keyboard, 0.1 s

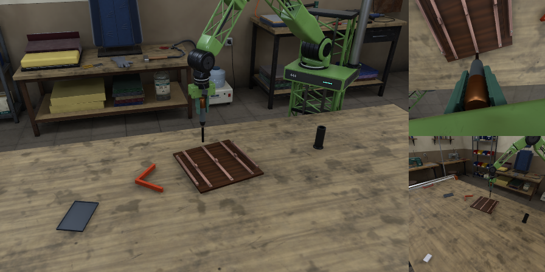R -13 683 1388, 1 100 -2, -91 1 -41, 30. Base. Camera 874, 0 50 87, 100 1 0

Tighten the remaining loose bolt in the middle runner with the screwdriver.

> x10
